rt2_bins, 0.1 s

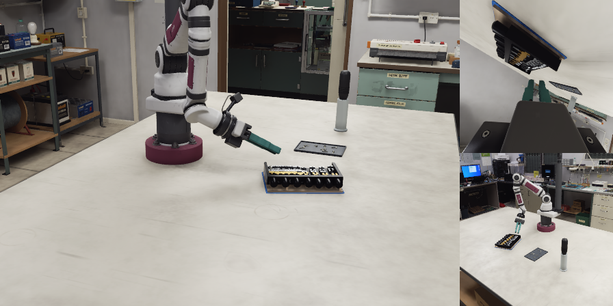R 320 -48 74, 75 45 -49, -64 69 -35, 10. Camera 661 -1350 532, -32 89 -33, 94 34 1

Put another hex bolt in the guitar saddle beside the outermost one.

0 132 133 130 109 124 145 223
